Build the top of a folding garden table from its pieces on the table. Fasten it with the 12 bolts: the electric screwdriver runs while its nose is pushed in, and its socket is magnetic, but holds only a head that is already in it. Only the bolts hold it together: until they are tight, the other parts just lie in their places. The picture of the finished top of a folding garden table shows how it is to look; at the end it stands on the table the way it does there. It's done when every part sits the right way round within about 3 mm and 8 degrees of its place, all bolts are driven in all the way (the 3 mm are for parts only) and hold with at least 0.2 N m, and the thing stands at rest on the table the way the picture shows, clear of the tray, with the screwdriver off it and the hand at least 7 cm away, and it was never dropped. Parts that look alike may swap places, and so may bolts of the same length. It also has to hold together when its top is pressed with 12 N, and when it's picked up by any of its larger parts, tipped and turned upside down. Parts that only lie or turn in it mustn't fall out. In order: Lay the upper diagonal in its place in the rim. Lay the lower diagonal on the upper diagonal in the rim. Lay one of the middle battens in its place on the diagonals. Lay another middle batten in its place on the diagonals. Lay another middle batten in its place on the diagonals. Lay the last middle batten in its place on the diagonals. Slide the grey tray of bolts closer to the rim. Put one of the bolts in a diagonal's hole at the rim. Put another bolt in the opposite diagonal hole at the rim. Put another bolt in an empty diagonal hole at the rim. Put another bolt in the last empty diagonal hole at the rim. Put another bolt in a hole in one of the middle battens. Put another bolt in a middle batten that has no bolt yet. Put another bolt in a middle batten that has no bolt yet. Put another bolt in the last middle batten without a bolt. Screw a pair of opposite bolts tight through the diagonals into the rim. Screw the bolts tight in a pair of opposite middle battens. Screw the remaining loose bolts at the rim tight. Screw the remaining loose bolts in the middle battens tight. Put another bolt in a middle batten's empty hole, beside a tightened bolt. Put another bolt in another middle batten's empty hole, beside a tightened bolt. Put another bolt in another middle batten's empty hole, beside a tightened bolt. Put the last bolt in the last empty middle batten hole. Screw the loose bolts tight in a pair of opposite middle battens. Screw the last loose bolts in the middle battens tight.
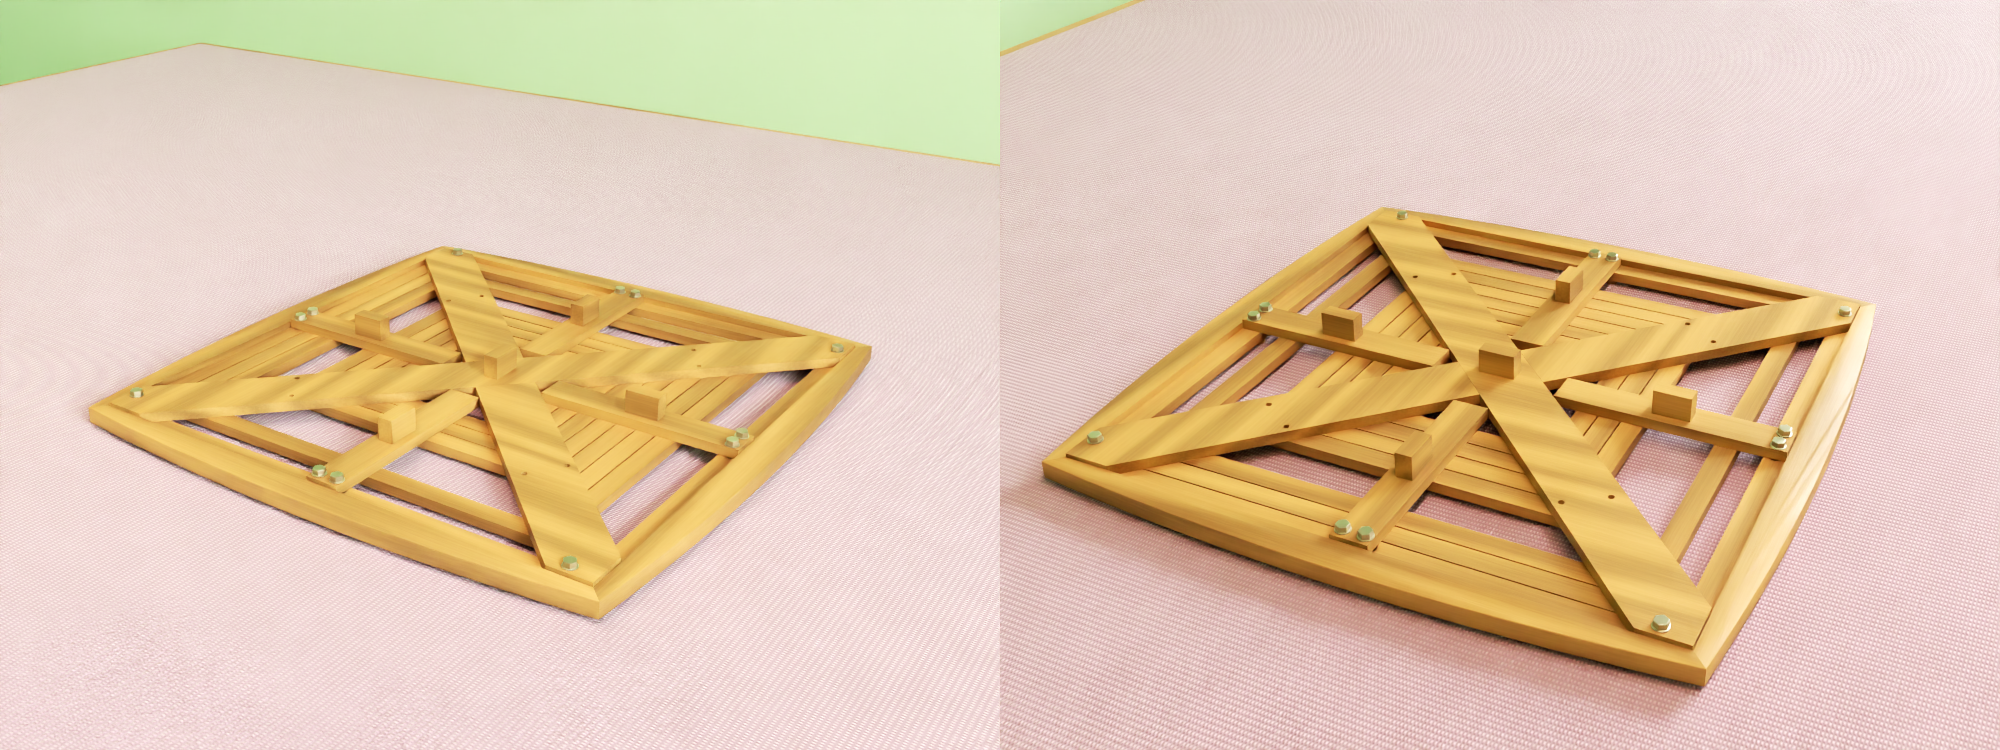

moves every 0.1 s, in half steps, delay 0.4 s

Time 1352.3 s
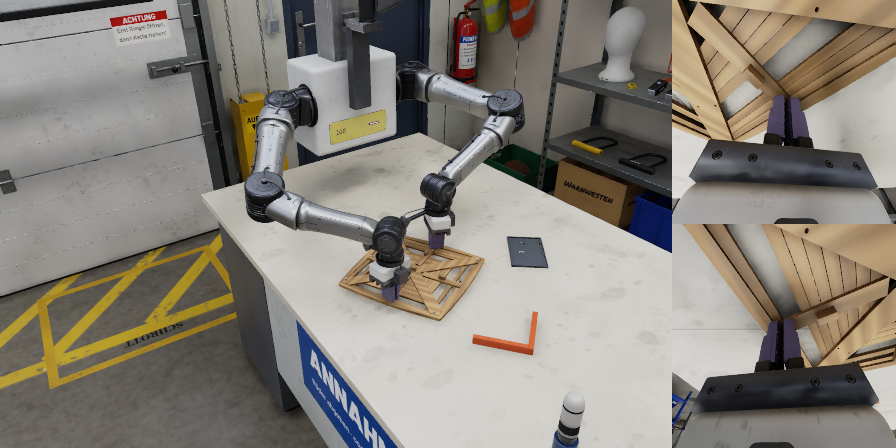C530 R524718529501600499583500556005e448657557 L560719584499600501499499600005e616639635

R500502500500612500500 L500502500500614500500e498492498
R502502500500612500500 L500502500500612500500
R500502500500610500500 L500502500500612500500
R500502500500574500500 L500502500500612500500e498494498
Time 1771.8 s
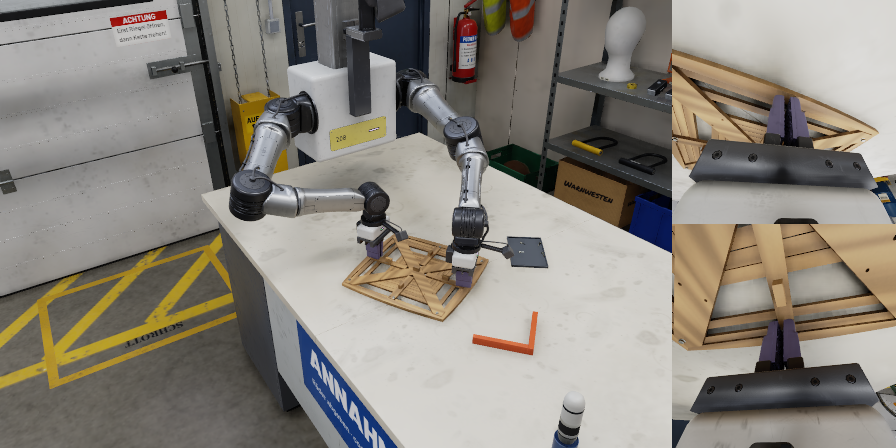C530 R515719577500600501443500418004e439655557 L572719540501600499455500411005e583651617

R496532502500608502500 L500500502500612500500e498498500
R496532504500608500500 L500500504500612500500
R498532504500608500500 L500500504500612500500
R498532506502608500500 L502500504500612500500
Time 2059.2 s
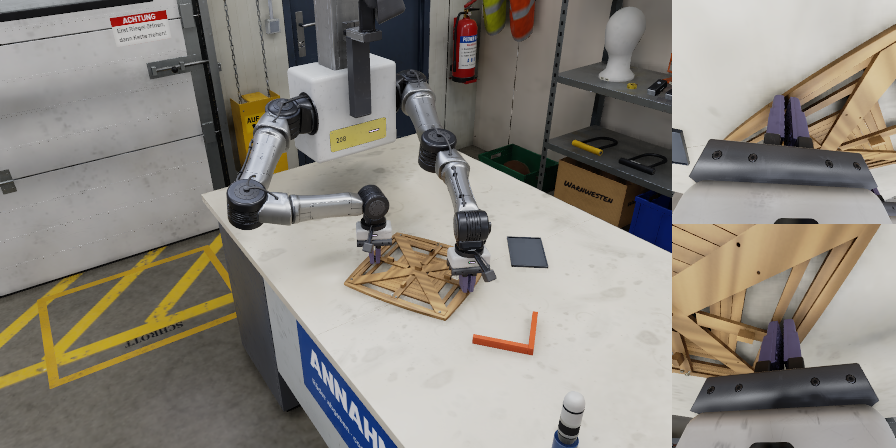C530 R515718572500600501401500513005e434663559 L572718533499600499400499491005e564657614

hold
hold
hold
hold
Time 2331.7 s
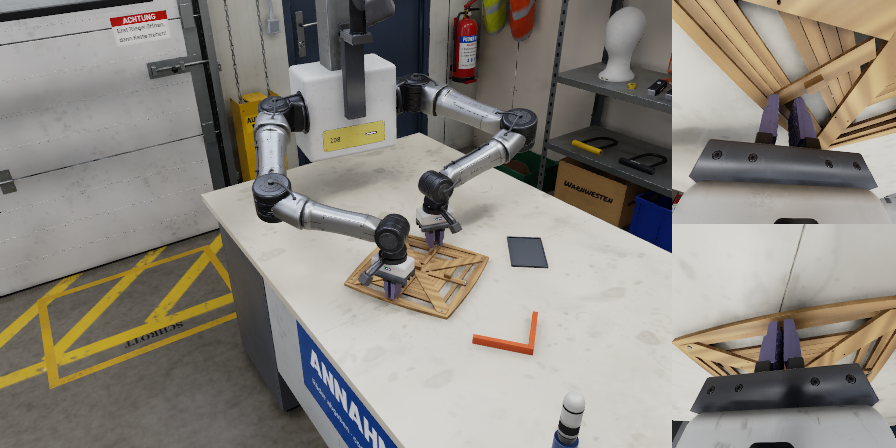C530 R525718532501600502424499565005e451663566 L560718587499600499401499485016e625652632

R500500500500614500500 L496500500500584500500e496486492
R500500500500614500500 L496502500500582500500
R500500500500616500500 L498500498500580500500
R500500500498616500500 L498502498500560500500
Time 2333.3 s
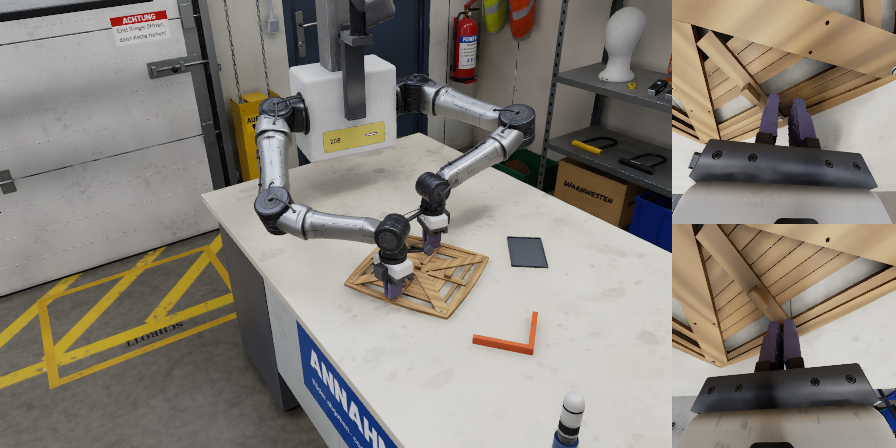C530 R524718530499600500547500412005e452674569 L557719586499600501472499596016e623648629

R500498500500496500500
R500498500500460500500
R500500500500416500500
R500500498500392500500
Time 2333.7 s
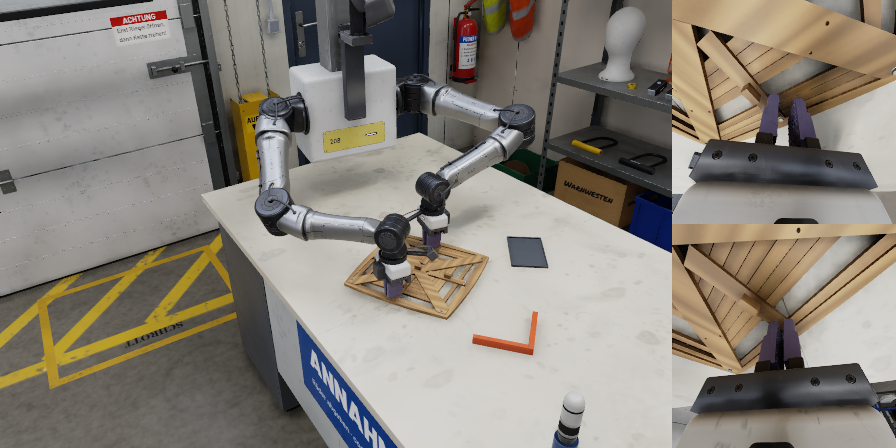C530 R524718530499600500535500406005e452675569 L557719586499600501472499596016e623648629

R500500500500386500500
R500500500500386500500
R500500500500386500500
R500498500500386500500
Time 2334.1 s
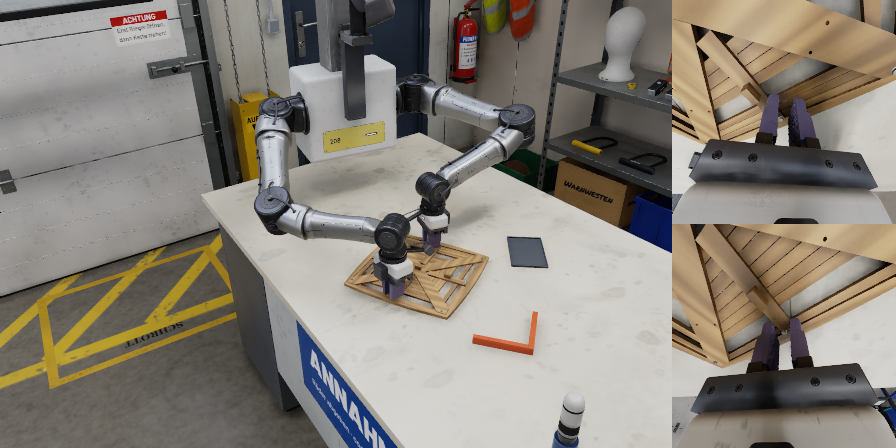C530 R524718530499600499563500422017e452673569 L557719586499600501472499596016e623648629

R500500500500384500500
R500500500500386500500
R500500500500386500500
R500500500500386500500
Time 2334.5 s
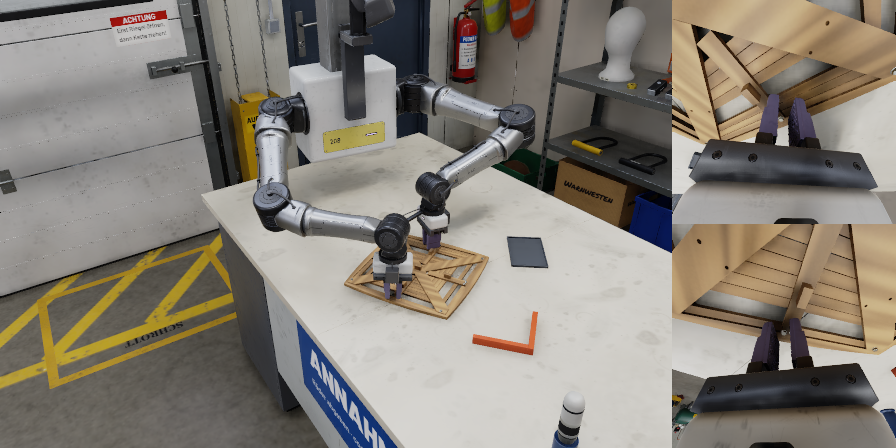C530 R525718530500600499600500497017e451670567 L557719586499600501472499596016e623648629

R500500500500386500500
R500500500500386500500
R500500500500384500500
R500500500500386500500
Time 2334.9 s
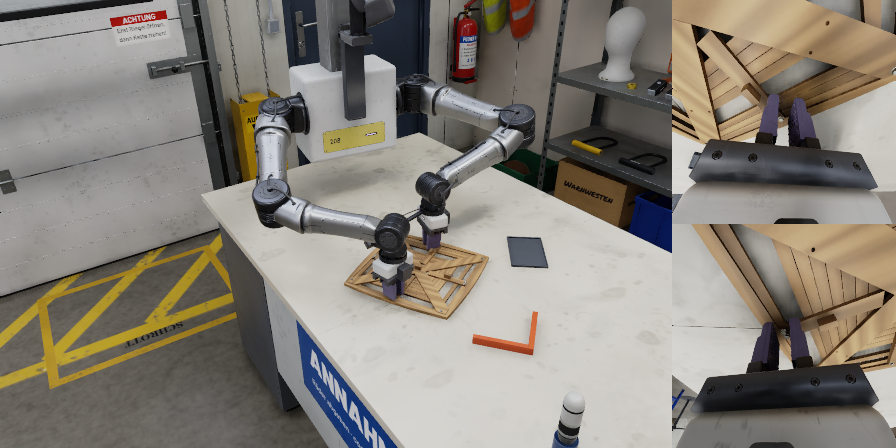C530 R526718531501600499566500575017e451666566 L557719586499600501472499596016e623648629

R500498500500386500500
R500500500500386500500
R500500500500386500500
R500500500500386500500
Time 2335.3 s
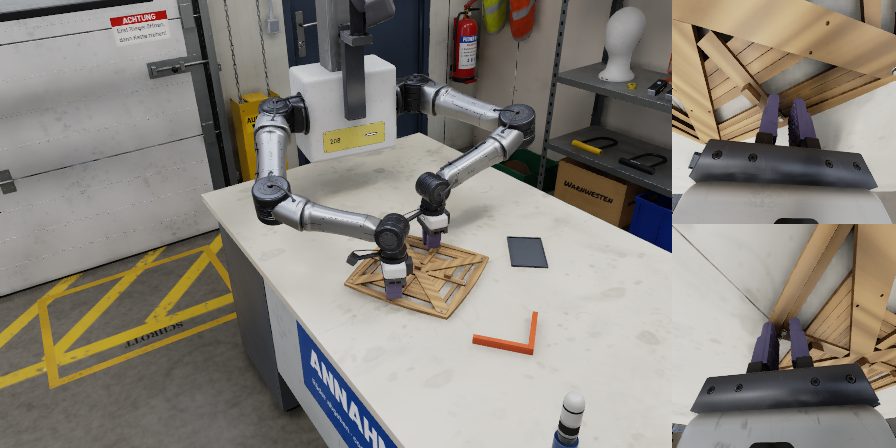C530 R526718532501600500485500599017e451664566 L557719586499600501472499596016e623648629

R500498500500386500500
R500500500500386500500
R500500500500384500500
R500500500500386502500
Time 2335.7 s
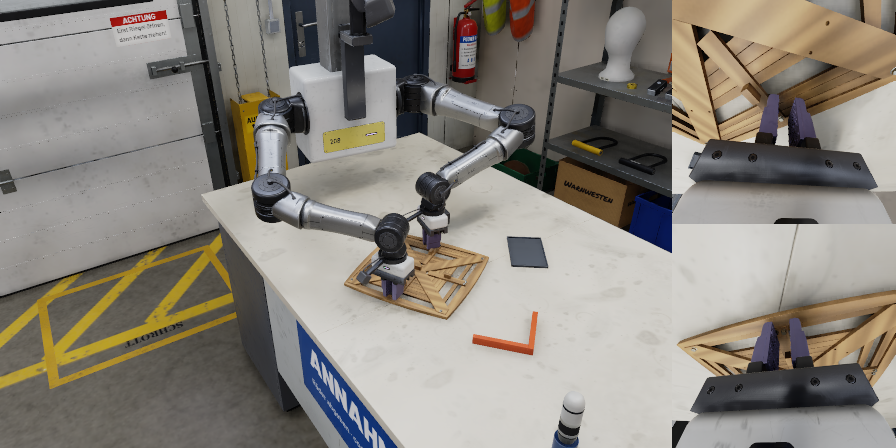C530 R525718532501600501415500552017e451662565 L557719586499600501472499596016e623648629

R500500500500388502500
R500500500500424500500
R500500500500472500500
R500500500
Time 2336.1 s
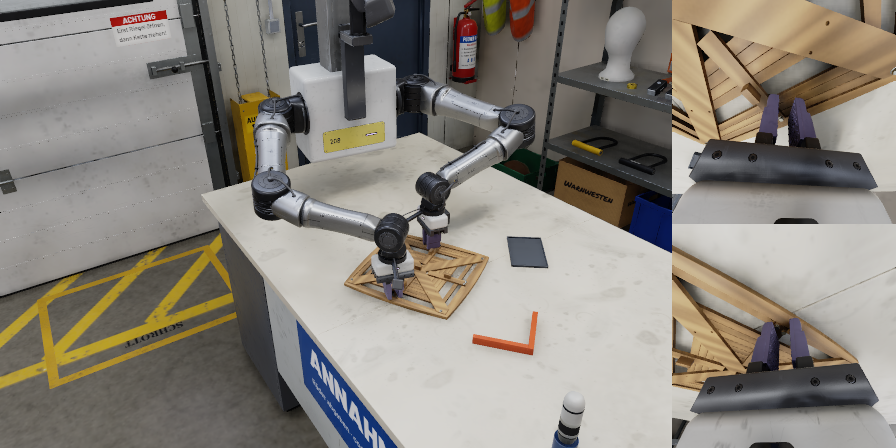C530 R524718532500600501409500458017e451659565 L557719586499600501472499596016e623648629

hold
hold
hold
hold
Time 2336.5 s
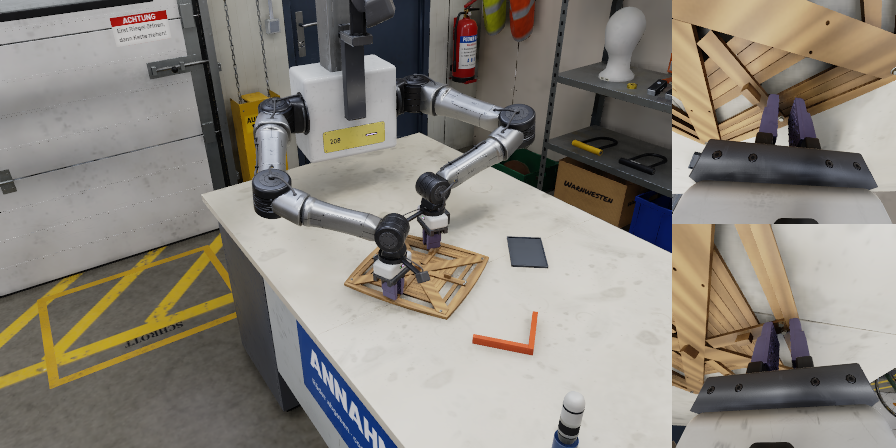C530 R524718531499600501437500423017e451659564 L557719586499600501472499596016e623648629

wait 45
R500500500500500500503 L500498500500500500494
hold
R500498500500504500500 L500498500500500500490
R498496500500512500496
R498496498500532500500
R496500498500562500500
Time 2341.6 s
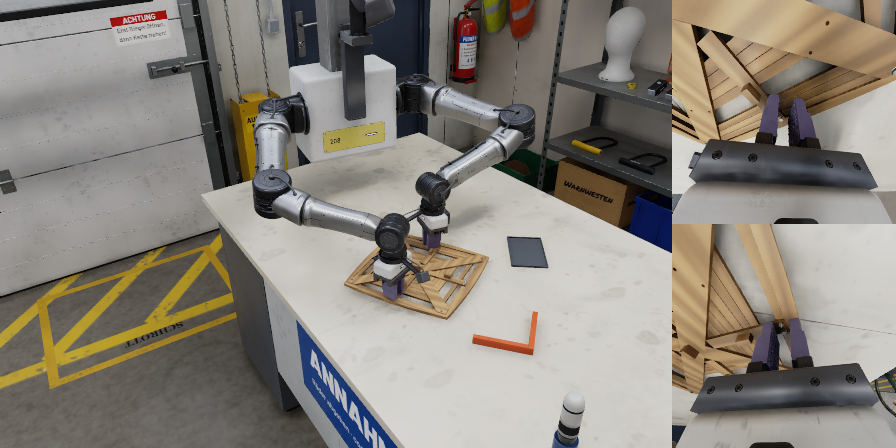C530 R524718531499600501436500423017e451659565 L557719586499600501472499596016e623648629

R494502498500582500506 L500500504500522500500
R494500498500586500500 L500500510500566500500e500486500
R494500500500586500500e494508502 L500500514500598500500
R496502498500588498500 L504502516500610500500
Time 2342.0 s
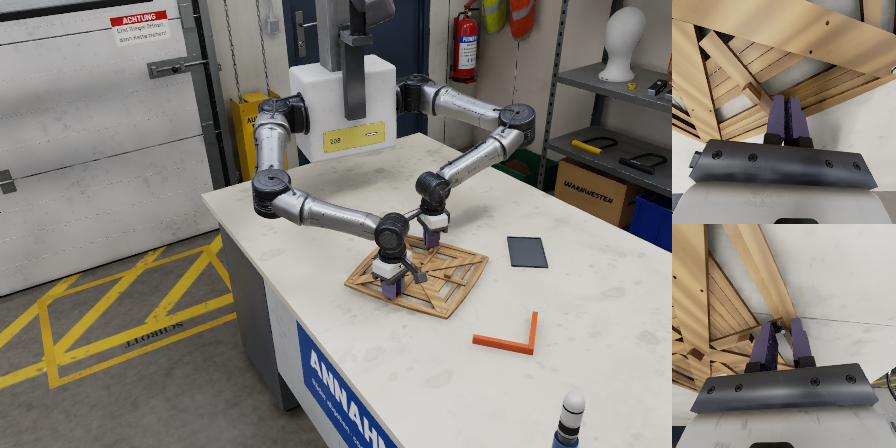C530 R524717531499600501427500431020e451659564 L557718586499600501472499596005e623648629

R494504498500590500500 L506500516500612500500e506486504
R494500498500588500500e494506502 L510500514500610500500
R494500498500588500500 L512500512502612500500
R494502496500590500500 L514500508500612500500
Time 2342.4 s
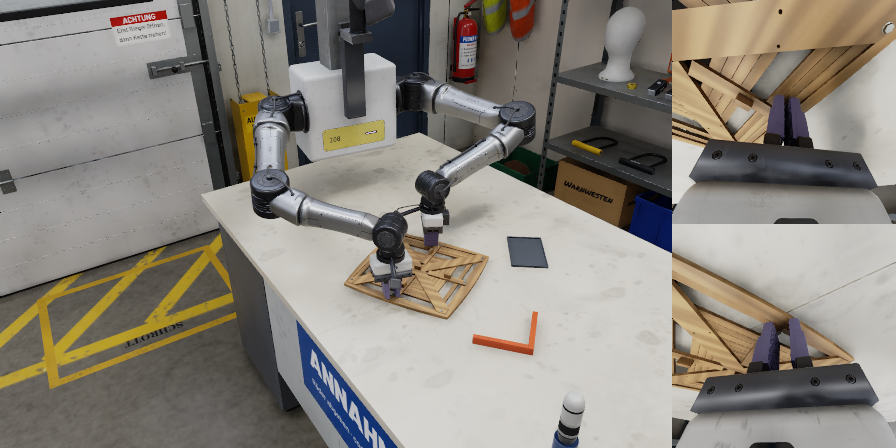C530 R523717531500600501401500488016e450659565 L556719588499600501515499599005e623646629

R494504500500588500500 L512500506500590500500
R494500500500588500500 L506500502500546500500
R494502498500574500500 L502498500500512500514
R496504498500544500500 L500498500500500500505
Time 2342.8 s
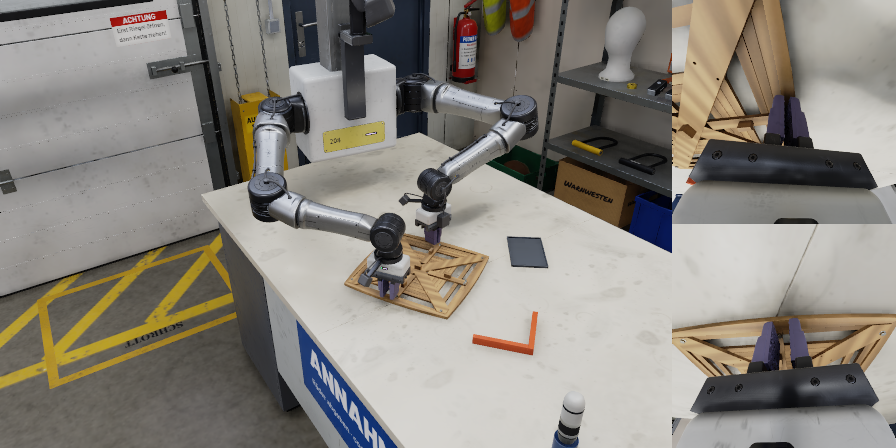C530 R522717531501600501416500553016e449661565 L558718592500600502585499553005e624642630

R500504500500520500500
hold
L498500498500480500500
L492500496500434500500
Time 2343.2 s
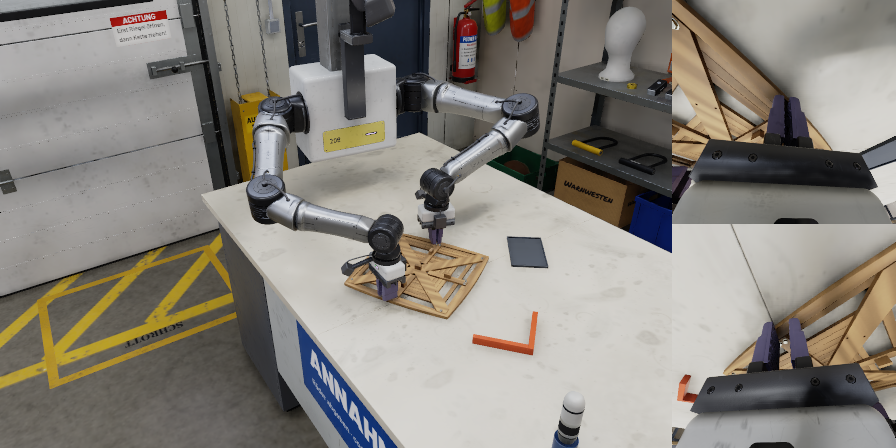C530 R521718530501600501467500594016e447664566 L560719593501600501599499515005e625641631

L486502494500400500500
L486500490500390500500e490512490
L488500488500388500500
L492500486500388500500
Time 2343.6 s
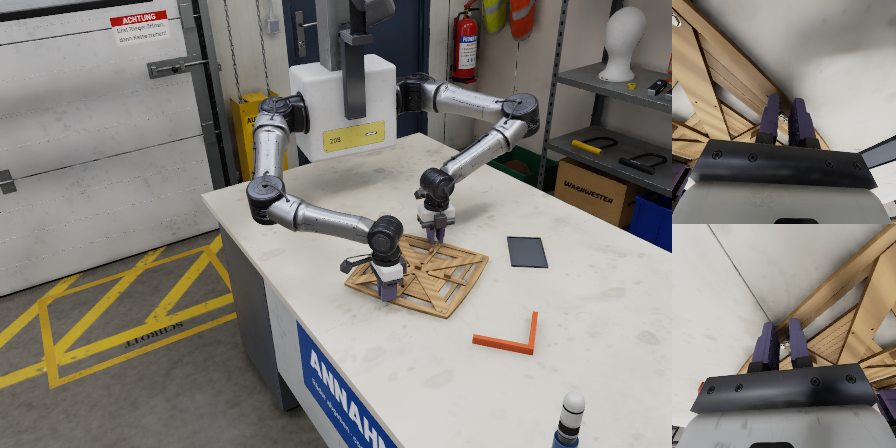C530 R522718530501600501472500596016e447664566 L560718592501600501598499521011e625642631

L498500486500388500500e494512494
Re500500500 L500500484500388500500
L500500486500410500500
R500498498 L500500492500454500500
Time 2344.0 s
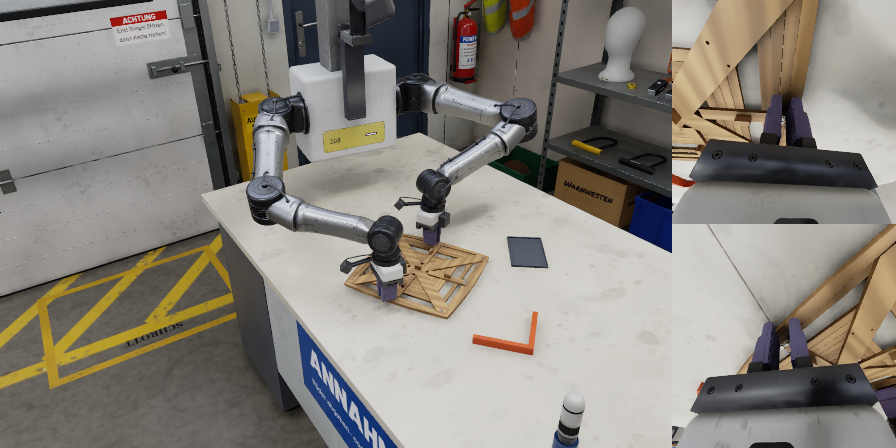C530 R521718530501600501472500596016e447664566 L556718590500600501553499585010e624645629

L500504500502488500496
hold
hold
hold
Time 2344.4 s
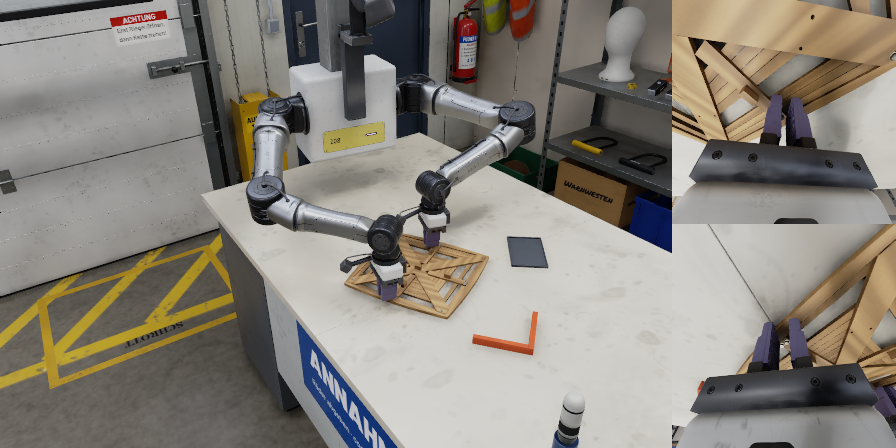C530 R522718530501600501472500596016e447663566 L557718586499600500477499597010e622646628

hold
hold
hold
hold
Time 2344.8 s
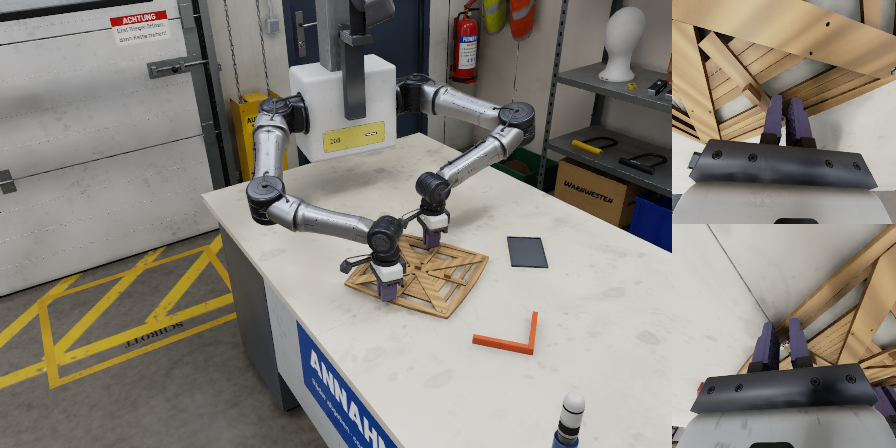C530 R521718530501600501472500596016e447664566 L557719586499600501472498596006e622647628

L500500502498522500500
L500500508498566500500
L500500514500600500500
L504500514500610500500
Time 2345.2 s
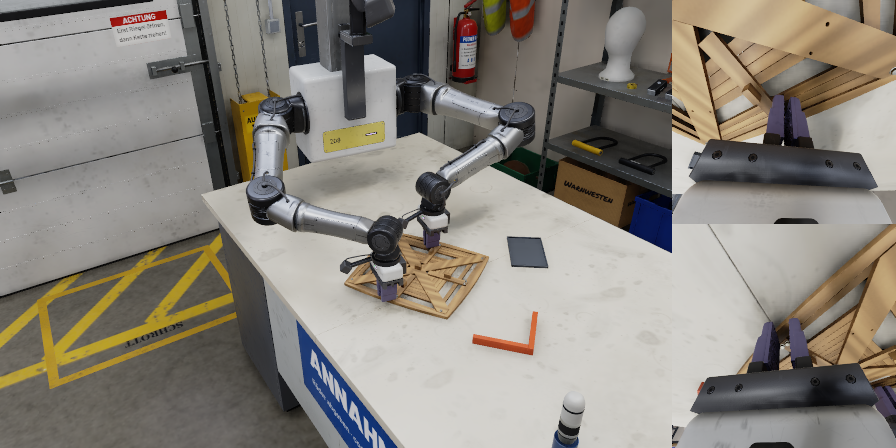C530 R521718530501600501472500596016e447664566 L557719586499600501472498596005e622647628

L506500514500610500500
L510500512500612500500e506484504
Re500500500 L512500510500612500500
L514500508500612498500
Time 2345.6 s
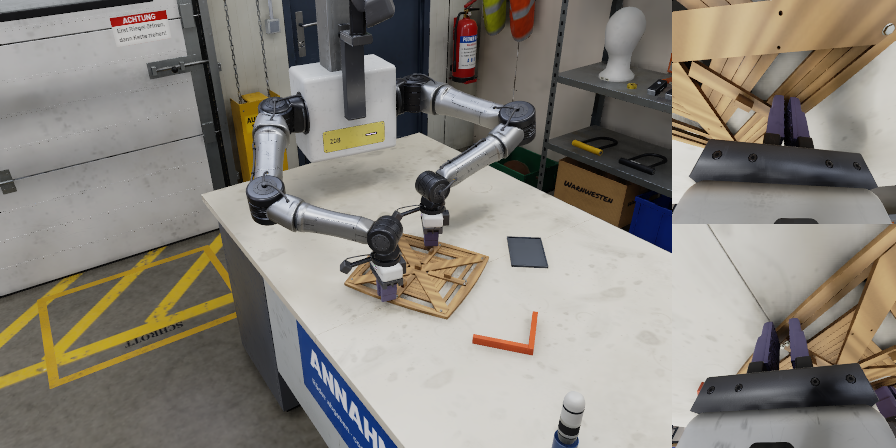C530 R521718530501600501472500596016e447664566 L556719588499600501515499599005e623646629

L512500504500592498500
L506502502500546500500
L500500500500512500514
L498498500500502500504
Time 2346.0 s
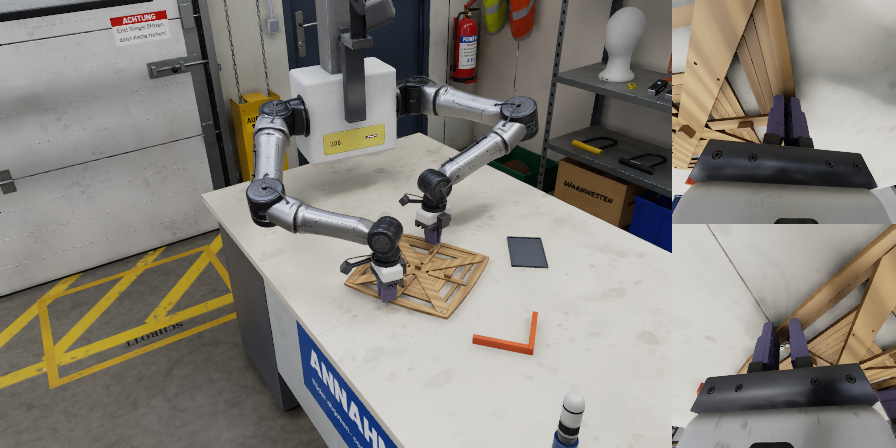C530 R521718531501600501472499596016e447665565 L558719592500600502584499554005e625642630

hold
hold
hold
hold
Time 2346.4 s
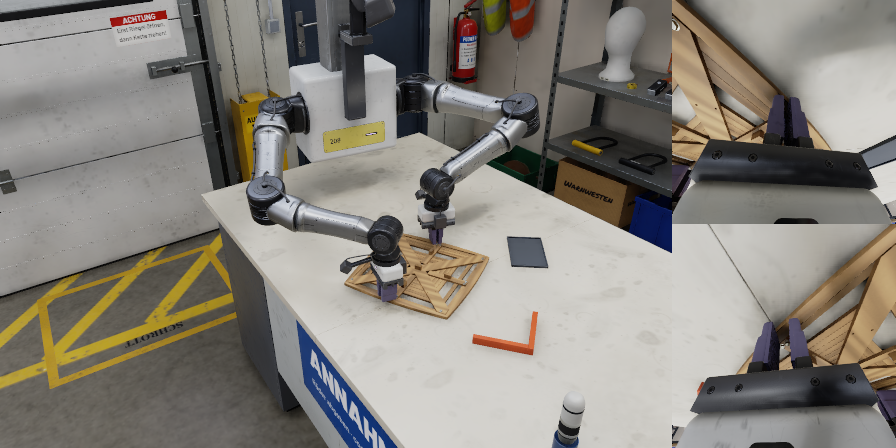C530 R521718530501600501472500596016e447664566 L560719592502600501599498514005e625641631

hold
hold
L498500500500478500500
L492500496500432500500
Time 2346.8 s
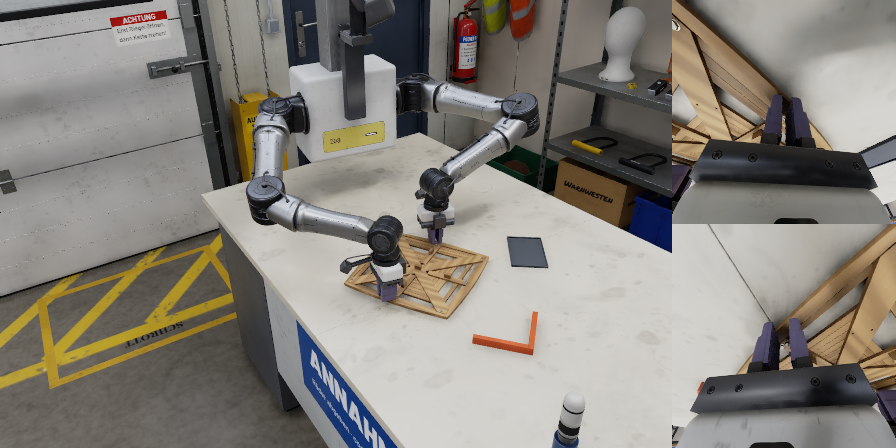C530 R521718530501600501472500596016e447664566 L560718592501600501599499514009e625641631

L488500492500400500500
L486500490500390500500
L488500490500388500507e492512492
L492500488500388500500
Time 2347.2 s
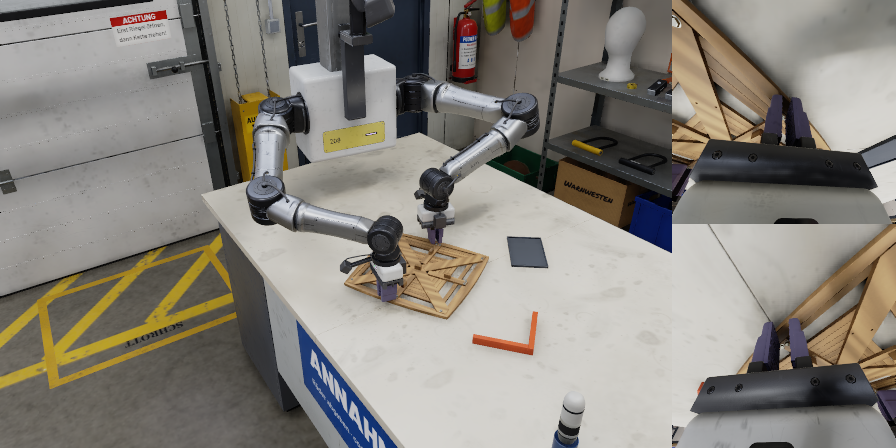C530 R521718530501600501472500596016e447664566 L559718592501600501598499521009e625641631

L496500484500388500500
L500502484500388500500e496512496
L502500488500408500500
L502500494500454500500
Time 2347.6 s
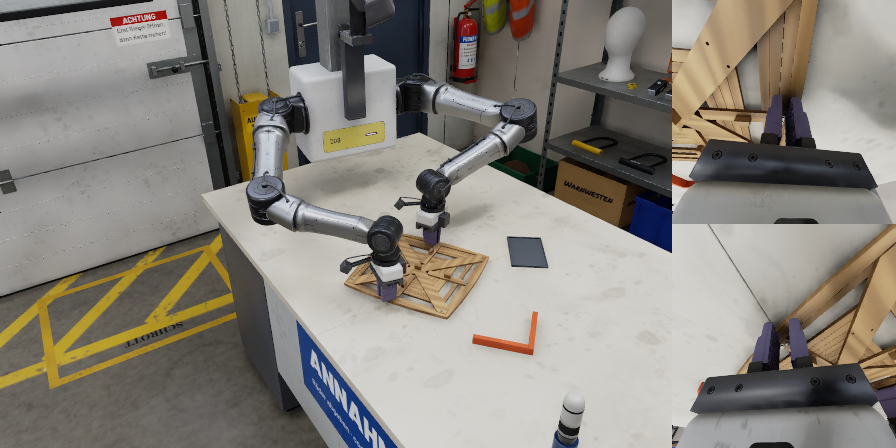C530 R521718530501600501472500596016e447664566 L556718590500600502553499585009e624645629

L500500498500488500500
hold
hold
hold
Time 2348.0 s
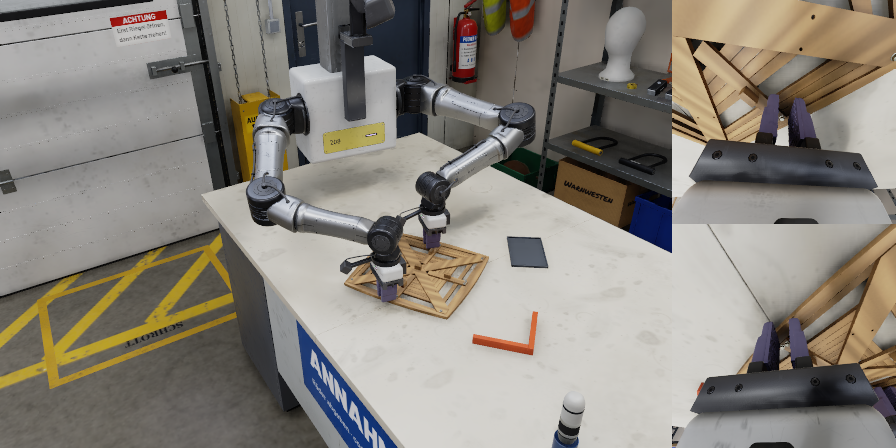C530 R521718530501600501472500596016e447664566 L557719586499600501477499597016e623647629

hold
hold
hold
hold
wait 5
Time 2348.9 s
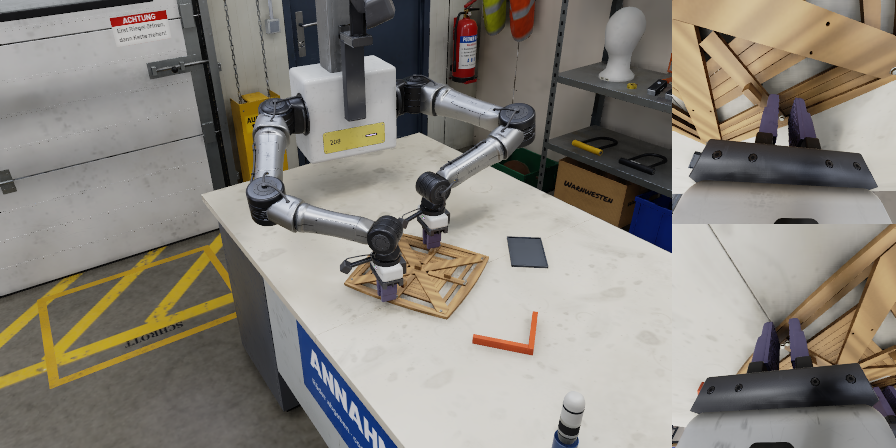C530 R521718530501600501472500596016e447664566 L557719586499600501472499596016e623647629

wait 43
R500500500500500500494 L500500500500500500494
hold
R500498502500502500490 L500500502500500500490
hold
hold
hold
hold
hold
L500500500500502500500
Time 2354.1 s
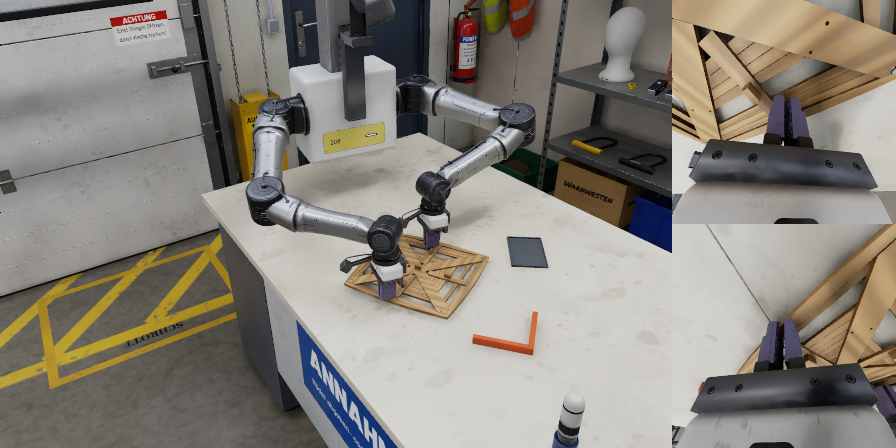C530 R521718531501600501473500596005e447664565 L557718586499600501472499596005e623647629

R500500506500534500500 L500502506500534500500
R500500512500580500500 L498502512500578500500
R502500516500604500500 L502502516500604500500
R504500516500610500500 L504502516500612500500e504484504
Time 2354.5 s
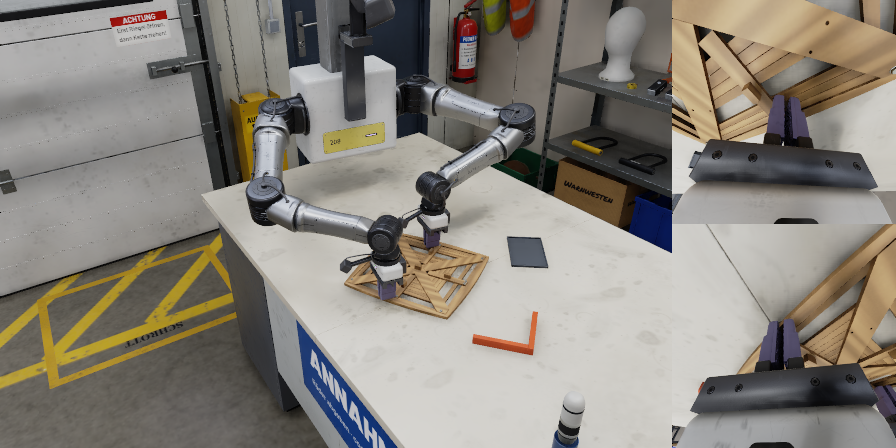C530 R521718531501600501473500596005e447664565 L557718586499600501472499596005e623647629

R508500514500612500500e502514504 L508502514500612500500
R510500512500614500500 L510500512500612500500
R512502512502612500500 L514500512502610500500e508484508
R514500508500610500500e514514506 L514500510502610500500
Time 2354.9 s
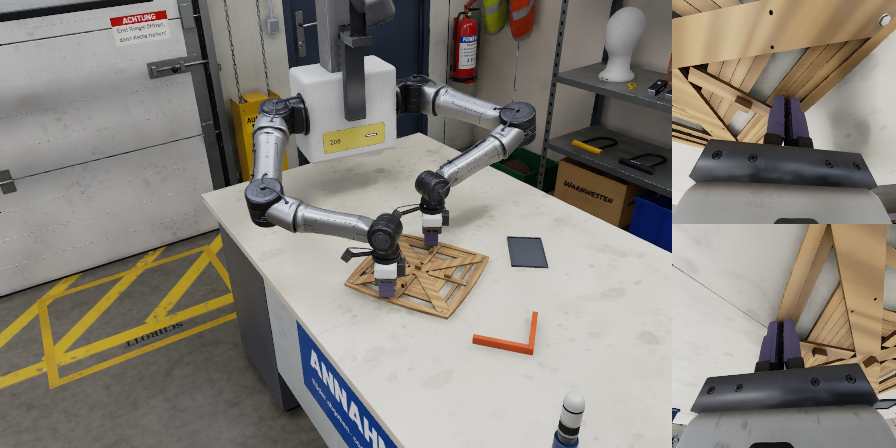C530 R522718532501600500522500598005e446666566 L556719588499600501521499598005e623647629

R512500502500578500500 L512500504500578500500
R504500500500534500514 L506500502500532500515
R500500500500508500505 L502500500500506498505
R498498500
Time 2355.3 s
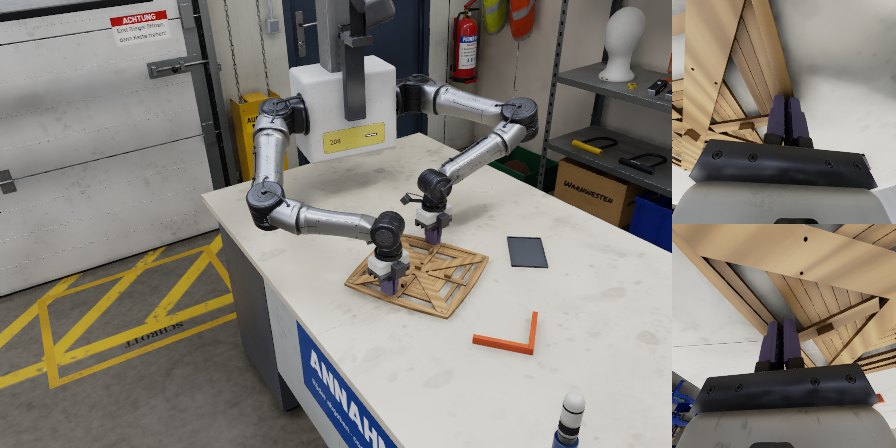C530 R524718535501600500588499548005e448668567 L558719592500600502588499548005e625643631

L500498500
hold
hold
L500500500
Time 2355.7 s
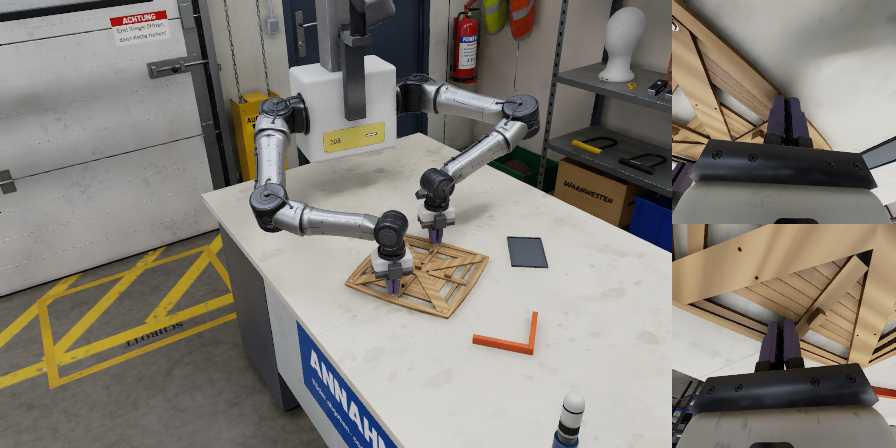C530 R525718535501600500599500514005e449670567 L560719593501600501599499514005e626643631

hold
R500500500500498500500
R496500498500466500500 L494500498500466500500e496500496
R488500494500420500500 L488500496500420500500
